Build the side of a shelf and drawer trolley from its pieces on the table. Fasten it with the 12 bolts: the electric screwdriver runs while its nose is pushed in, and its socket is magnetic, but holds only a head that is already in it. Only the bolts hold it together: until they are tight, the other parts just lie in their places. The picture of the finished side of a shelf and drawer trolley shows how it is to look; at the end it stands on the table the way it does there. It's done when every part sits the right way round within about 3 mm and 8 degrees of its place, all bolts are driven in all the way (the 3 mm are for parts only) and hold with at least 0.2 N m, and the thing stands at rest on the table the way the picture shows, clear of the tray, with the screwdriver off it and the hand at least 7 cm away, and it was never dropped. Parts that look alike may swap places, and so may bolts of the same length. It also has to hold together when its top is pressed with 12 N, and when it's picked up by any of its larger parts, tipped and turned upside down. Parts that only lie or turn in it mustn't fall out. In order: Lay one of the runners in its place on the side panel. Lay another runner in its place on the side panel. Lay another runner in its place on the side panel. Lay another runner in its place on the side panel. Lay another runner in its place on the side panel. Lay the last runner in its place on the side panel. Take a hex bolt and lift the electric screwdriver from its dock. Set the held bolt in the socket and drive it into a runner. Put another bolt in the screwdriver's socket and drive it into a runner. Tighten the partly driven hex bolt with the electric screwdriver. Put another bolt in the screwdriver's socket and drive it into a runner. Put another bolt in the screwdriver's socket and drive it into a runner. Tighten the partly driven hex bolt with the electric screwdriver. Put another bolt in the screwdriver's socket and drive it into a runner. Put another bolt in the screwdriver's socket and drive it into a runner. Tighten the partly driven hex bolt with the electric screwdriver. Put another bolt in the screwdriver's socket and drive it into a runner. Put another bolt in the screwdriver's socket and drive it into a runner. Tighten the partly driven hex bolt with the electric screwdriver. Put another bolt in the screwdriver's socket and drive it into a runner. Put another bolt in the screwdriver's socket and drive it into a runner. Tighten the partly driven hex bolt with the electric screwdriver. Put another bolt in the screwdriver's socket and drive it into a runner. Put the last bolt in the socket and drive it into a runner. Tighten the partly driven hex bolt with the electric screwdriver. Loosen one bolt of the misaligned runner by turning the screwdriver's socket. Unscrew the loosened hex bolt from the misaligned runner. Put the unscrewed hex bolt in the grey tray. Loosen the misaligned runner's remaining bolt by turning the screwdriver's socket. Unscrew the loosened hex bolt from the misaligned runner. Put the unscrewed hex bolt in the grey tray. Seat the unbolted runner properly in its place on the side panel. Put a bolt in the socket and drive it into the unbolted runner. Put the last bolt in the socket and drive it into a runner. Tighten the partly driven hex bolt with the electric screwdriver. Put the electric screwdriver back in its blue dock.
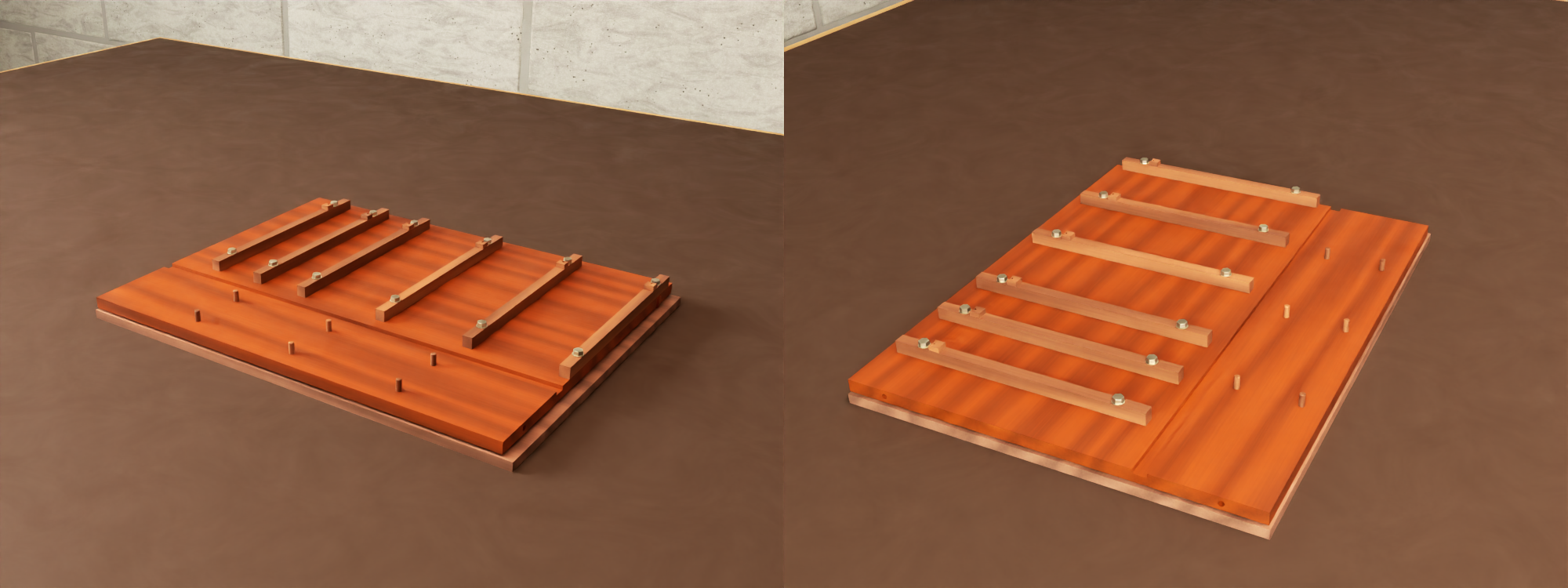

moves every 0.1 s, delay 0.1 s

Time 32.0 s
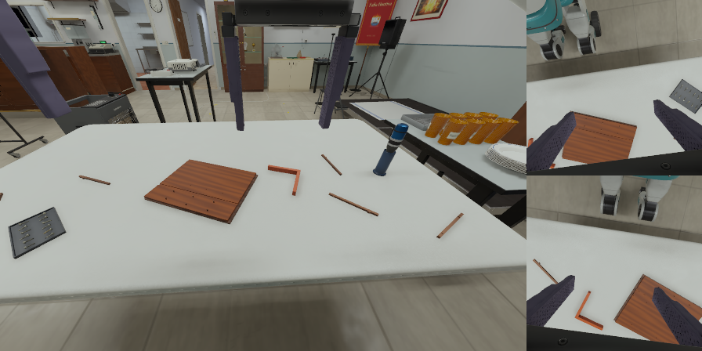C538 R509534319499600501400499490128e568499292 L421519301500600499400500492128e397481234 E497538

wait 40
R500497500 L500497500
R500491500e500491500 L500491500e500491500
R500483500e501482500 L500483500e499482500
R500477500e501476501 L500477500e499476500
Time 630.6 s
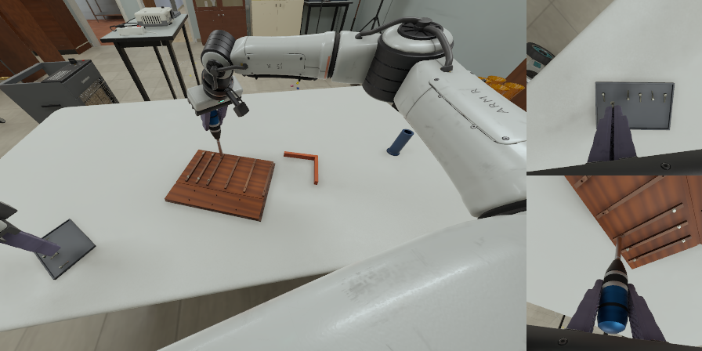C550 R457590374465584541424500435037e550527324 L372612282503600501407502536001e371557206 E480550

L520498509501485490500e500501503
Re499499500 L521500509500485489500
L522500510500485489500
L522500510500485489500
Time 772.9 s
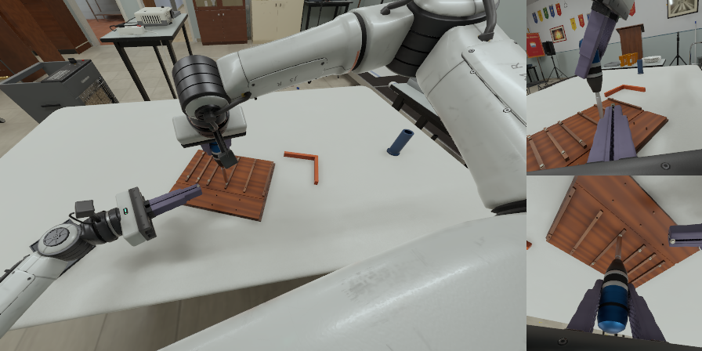C550 R468589342481584551407500464037e552517322 L455602316580512559560500420001e387588205 E480550

hold
R500501499
hold
R500501500
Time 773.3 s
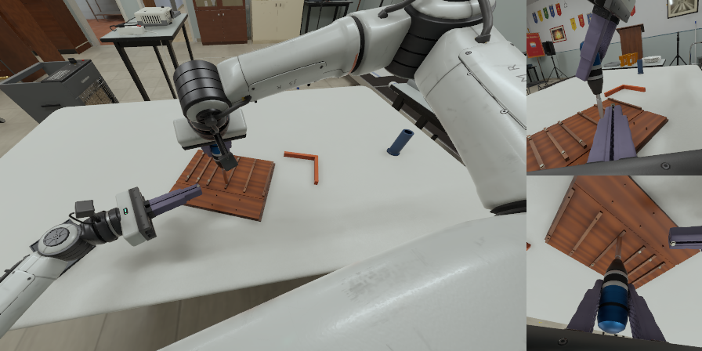C550 R468590341481584551407500464037e552517322 L455602316580512559560500420001e387588205 E480550

hold
hold
hold
hold
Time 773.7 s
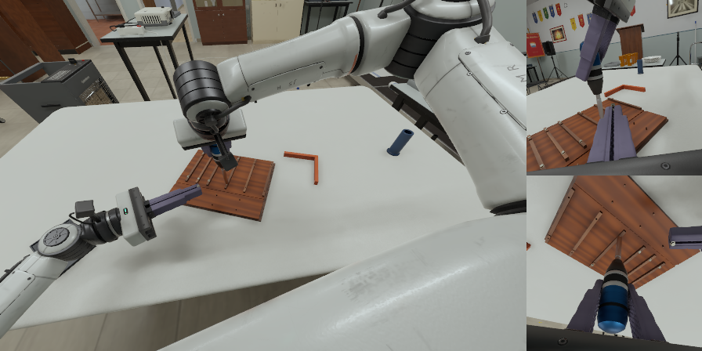C550 R468590341481584551407500464037e551517322 L455602316580512559560500420001e387588205 E480550

hold
hold
hold
hold
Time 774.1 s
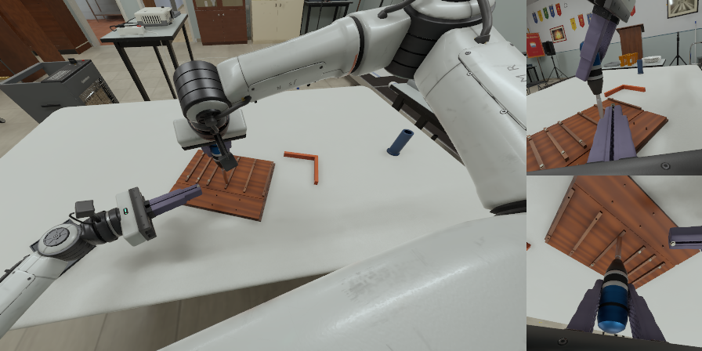C550 R468590341481584551407500464037e551517322 L455602316580512559560500420001e387588205 E480550

hold
hold
hold
hold
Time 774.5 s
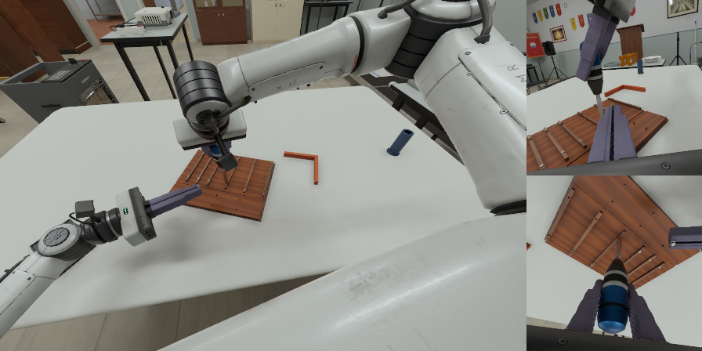C550 R468590341481584551407500464037e551517322 L455602316580512559560500420001e387588205 E480550

hold
hold
hold
hold
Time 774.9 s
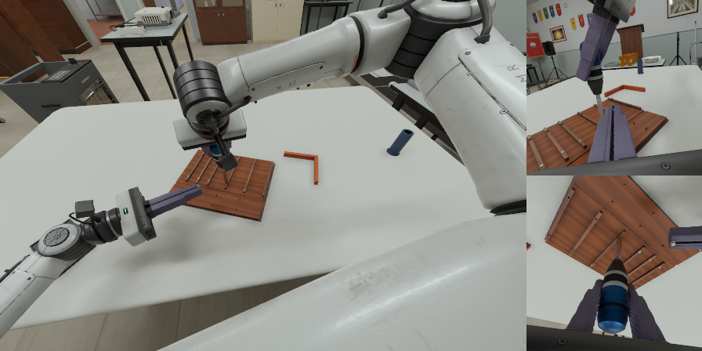C550 R468590341481584551407500464037e551517322 L455602316580512559560500420001e387588205 E480550

hold
hold
hold
hold
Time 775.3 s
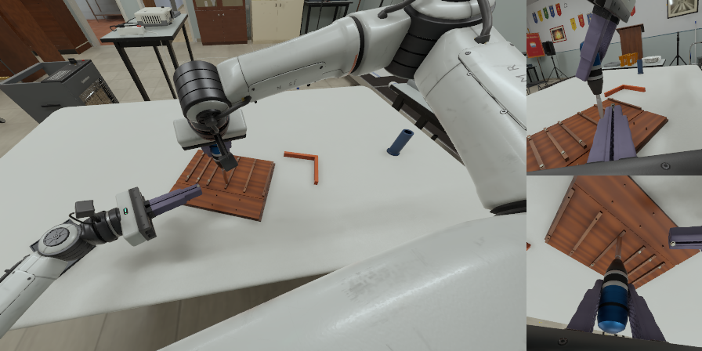C550 R468590341481584551407500464037e551517322 L455602316580512559560500420001e387588205 E480550

hold
hold
hold
hold
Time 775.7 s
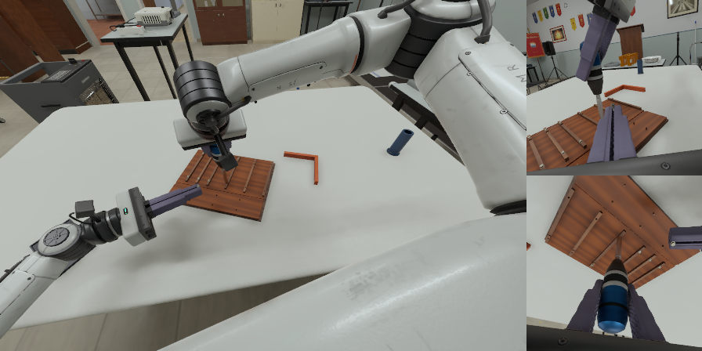C550 R468590341481584551407500464037e551517322 L455602316580512559560500420001e387588205 E480550

hold
hold
hold
hold
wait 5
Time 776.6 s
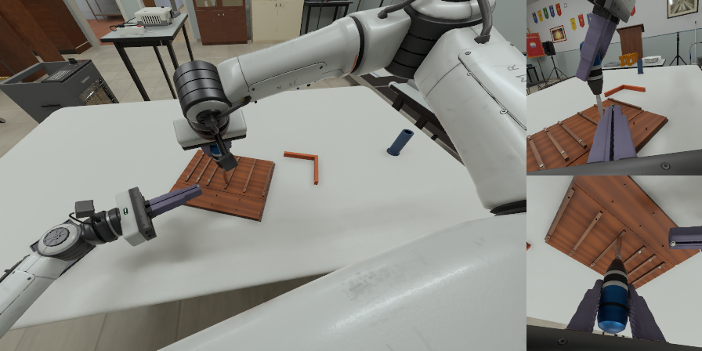C550 R468590341481584551407500464037e551517322 L455601316580512559560500420001e387588205 E480550

hold
hold
hold
hold
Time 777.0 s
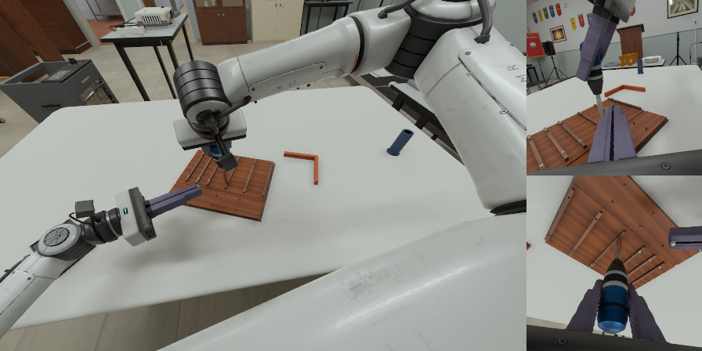C550 R468590341481584551407500464037e551517322 L455601316580512559560500420001e387588205 E480550

hold
hold
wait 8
R500502500
R500504500
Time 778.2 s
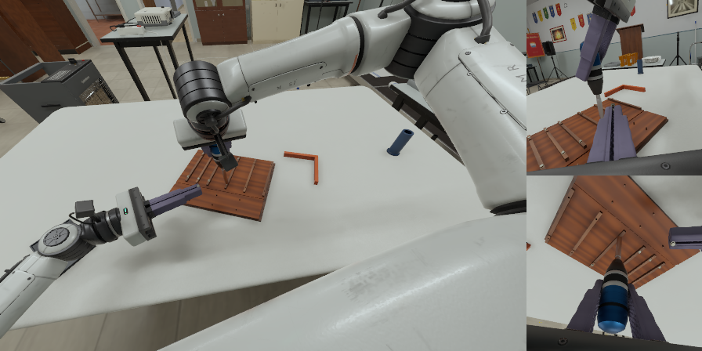C550 R468590341481584551407500464037e551517322 L455601316580512559560500420001e387588205 E480550

R500505500
R500507500
R500508500
R500506500499500500500
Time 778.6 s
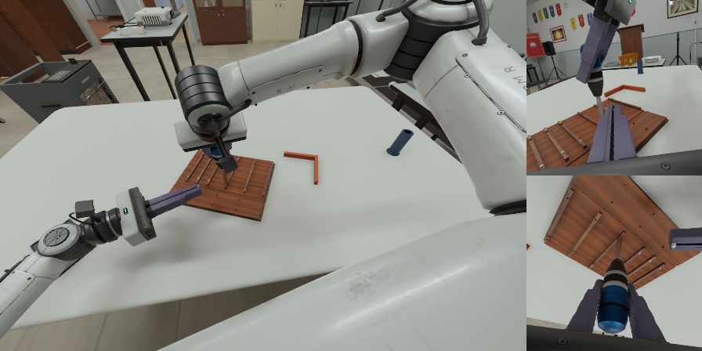C550 R468591341481584551407500464037e551518322 L455601316580512559560500420001e387588205 E480550

R500505501
hold
hold
R500505500
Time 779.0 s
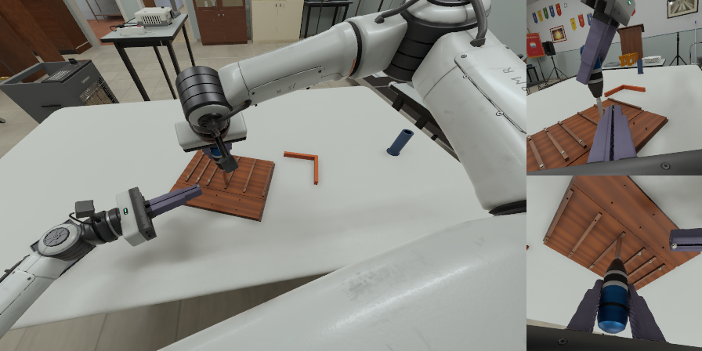C550 R468592342481584551407500464037e551518322 L455602316580512559560500420001e387588205 E480550

hold
hold
hold
hold
